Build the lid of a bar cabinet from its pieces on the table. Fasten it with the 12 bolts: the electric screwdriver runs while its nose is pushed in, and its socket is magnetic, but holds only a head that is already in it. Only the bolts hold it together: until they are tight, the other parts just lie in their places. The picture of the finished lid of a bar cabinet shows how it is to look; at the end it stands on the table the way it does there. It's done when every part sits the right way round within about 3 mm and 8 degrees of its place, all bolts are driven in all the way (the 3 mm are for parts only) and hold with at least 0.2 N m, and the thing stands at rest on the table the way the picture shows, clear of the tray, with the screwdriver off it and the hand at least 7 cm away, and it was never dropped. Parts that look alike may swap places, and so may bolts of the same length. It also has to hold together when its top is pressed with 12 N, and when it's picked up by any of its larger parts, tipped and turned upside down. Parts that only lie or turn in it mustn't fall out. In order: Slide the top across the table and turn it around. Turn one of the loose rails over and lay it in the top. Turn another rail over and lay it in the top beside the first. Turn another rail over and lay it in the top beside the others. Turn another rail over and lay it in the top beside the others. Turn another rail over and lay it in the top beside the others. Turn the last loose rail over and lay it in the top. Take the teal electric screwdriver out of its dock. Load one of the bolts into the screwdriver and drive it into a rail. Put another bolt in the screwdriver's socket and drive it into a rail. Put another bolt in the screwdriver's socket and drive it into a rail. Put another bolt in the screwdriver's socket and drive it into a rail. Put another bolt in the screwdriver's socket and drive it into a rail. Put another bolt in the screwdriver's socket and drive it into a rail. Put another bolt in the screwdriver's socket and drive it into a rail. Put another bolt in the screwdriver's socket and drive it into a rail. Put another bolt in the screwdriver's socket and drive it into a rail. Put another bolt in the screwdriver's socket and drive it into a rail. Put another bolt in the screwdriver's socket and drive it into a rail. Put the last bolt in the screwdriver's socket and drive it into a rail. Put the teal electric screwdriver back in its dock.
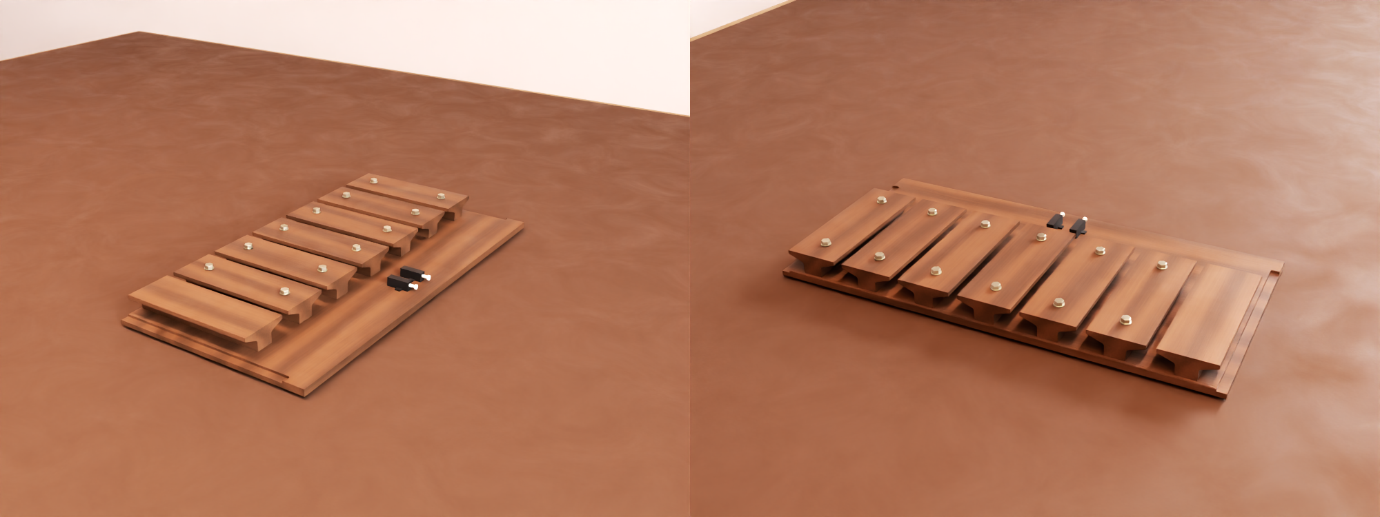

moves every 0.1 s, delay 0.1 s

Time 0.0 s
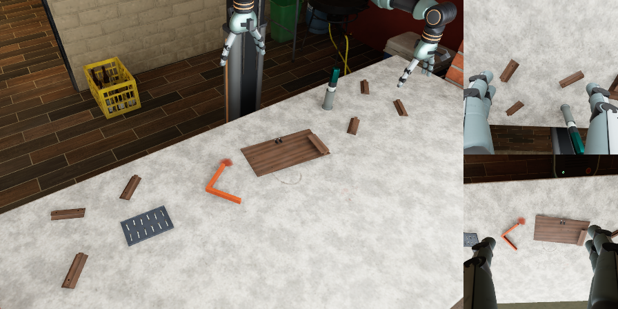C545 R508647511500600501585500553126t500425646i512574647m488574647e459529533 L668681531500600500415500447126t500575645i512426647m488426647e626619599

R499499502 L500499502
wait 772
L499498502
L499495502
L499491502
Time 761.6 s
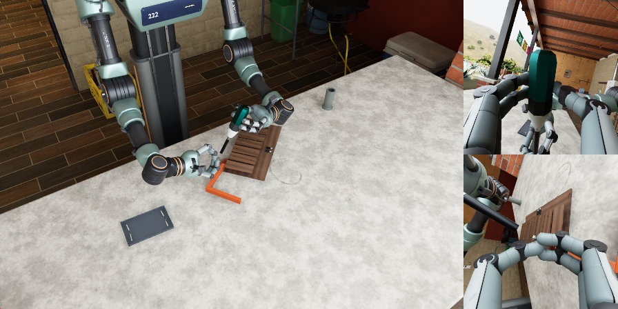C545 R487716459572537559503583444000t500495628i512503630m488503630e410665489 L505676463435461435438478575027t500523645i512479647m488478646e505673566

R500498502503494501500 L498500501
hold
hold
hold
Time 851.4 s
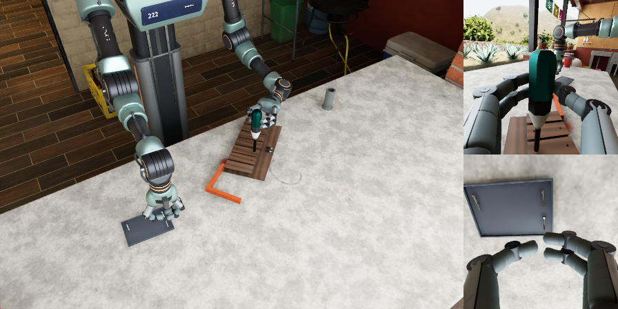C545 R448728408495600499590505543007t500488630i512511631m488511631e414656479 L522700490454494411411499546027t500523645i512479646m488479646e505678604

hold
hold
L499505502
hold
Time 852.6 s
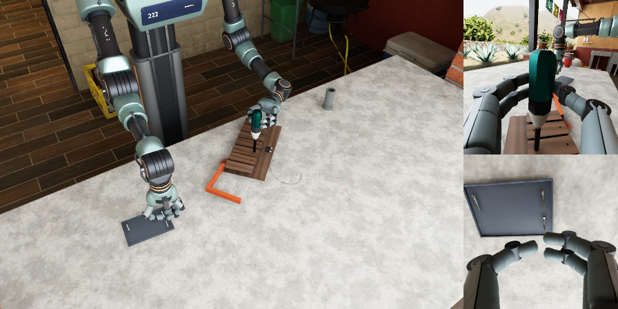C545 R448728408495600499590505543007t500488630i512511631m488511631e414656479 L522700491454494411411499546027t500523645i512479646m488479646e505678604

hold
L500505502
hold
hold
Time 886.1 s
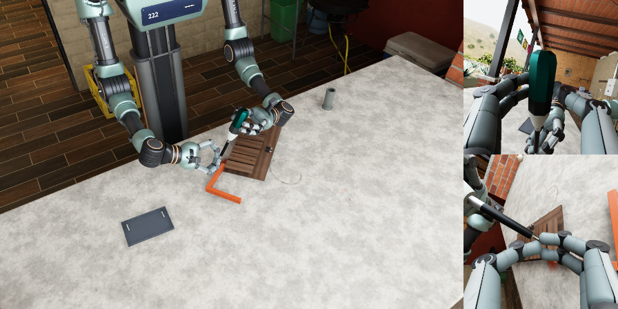C545 R489714459587541529486575436001t500490629i512509631m488508631e398676509 L505677462434462435438478575027t500523645i512479647m488478646e506672565

hold
hold
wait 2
R498498501 L500497501
R494496500 L501494502
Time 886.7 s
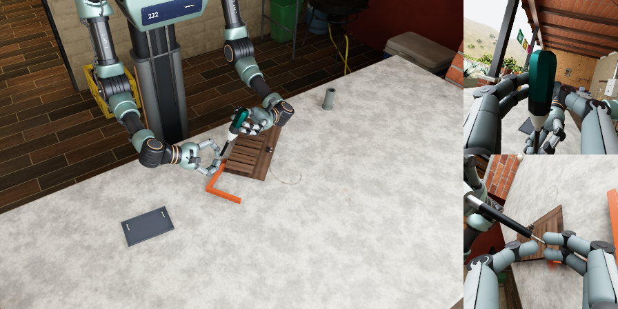C545 R489714459587541529486575436006t500488630i512511631m488511631e398676509 L505677462434462435438478575027t500523645i512479647m488478646e506672565

R488495496497499500500 L503491506
R480494490492497500500 L504490515500498498500
R472495483485493501500 L504494525502495496500
R465498476475487503500 L503502537503491492500
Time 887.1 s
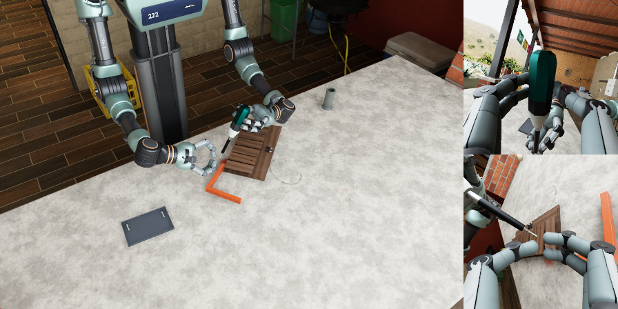C545 R483713456586543528488571430006t500488630i512511631m488511631e392676507 L507674465435464433436479574027t500523645i512479647m488478646e504675572

R461501471466481504500 L501509545504487488500
R461502471462477505500 L500514547505485485500
R463502474462474505500 L500515544505485484500
R465501473463471506500 L500517543505486484500
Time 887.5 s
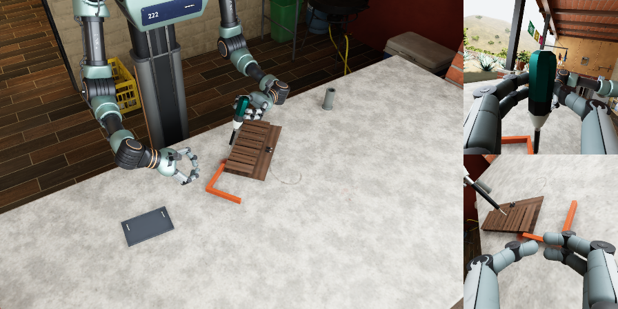C545 R469714446577558527504537407006t500488630i512511631m488511631e387673500 L508679480442477422423485562027t500523645i512479647m488478646e499679592

R468502475465469507500 L500517537505489487500
R470503476466467508500 L499519529504492491500
R471504478469466508500 L499516519502495495500m500520493
R472504478471464509500 L499513510
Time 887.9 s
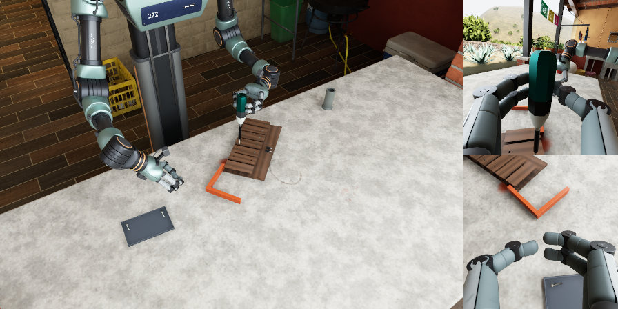C545 R454716434557579521550486414006t500488630i512511631m488511631e384669492 L508688496454495411411498546027t500523645i512479647m488478646e494677615

R471504478473462510500 L499508503
R471502478476461510500
R469502477478459511500
R467503476480459512500
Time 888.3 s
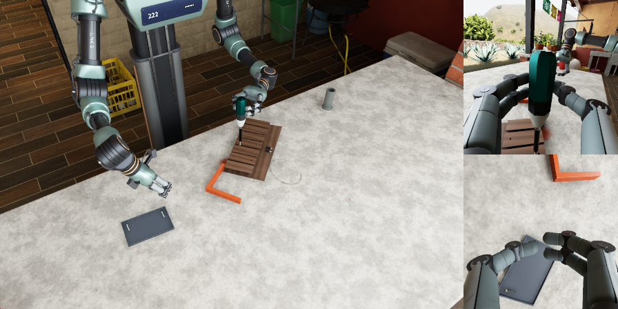C545 R441718424536592514588472462006t500488630i512511631m488511631e386666487 L508691497455495411411499545027t500523645i512479647m488478646e493677615

R466505475483459513500
R465506473486460513500
R466509473489464512500
R470514476492472510500
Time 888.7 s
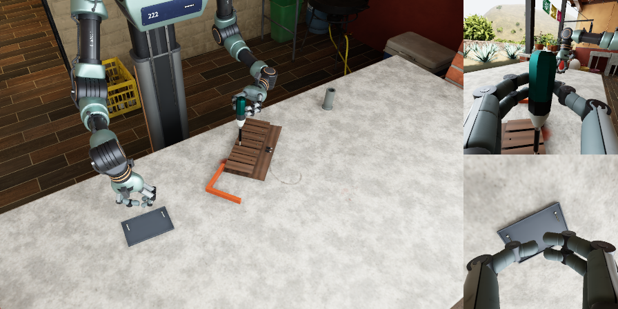C545 R426721412512599506597487522006t500488630i512511631m488511631e388662482 L508691497455495411411499545027t500523645i512479647m488478646e493677615

R477517484496482507500
R487516492498491504500
R495510497
hold
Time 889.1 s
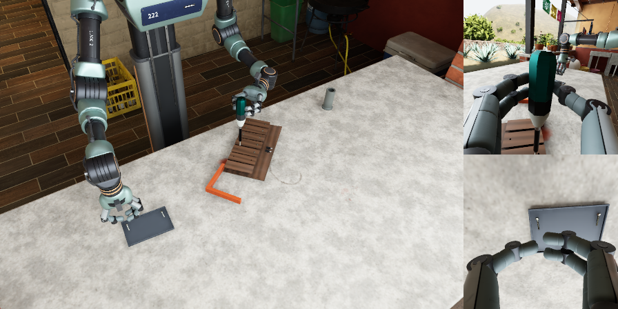C545 R418728406503600503590496544006t500488630i512511631m488511631e390660479 L508691497455495411411499545027t500523645i512479647m488478646e493677615

R500500501
hold
hold
Lt500473488
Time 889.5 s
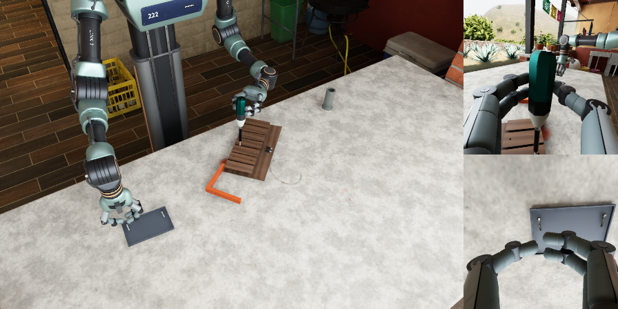C545 R418728406503600503590496543006t500488630i512511631m488511631e390660479 L508691497455495411411499545027t500523645i512479647m488478646e493677615

hold
hold
hold
hold
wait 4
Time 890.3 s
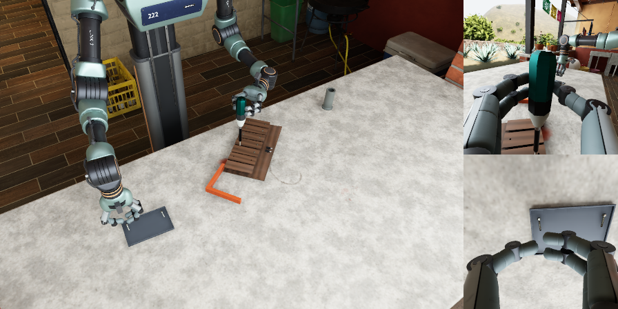C545 R418728406503600503590496543006t500488630i512511631m488511631e390660479 L508691497455495411411499545027t500523645i512479647m488478646e493677615

hold
Li500523491
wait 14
L499499501
L498500501
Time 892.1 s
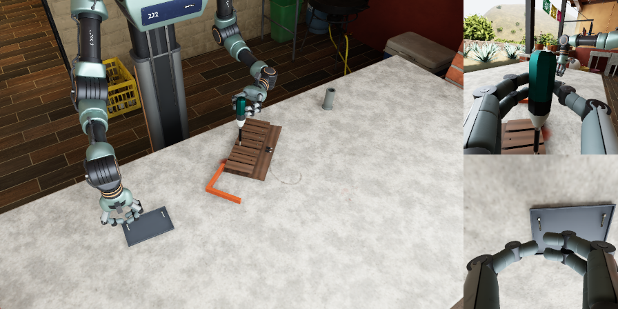C545 R418728406503600503590496543006t500488630i512511631m488511631e390660479 L508691497455495411411499545027t500523645i512479647m488478646e493677615

L496501499
L495502498
L495501498
L496501498
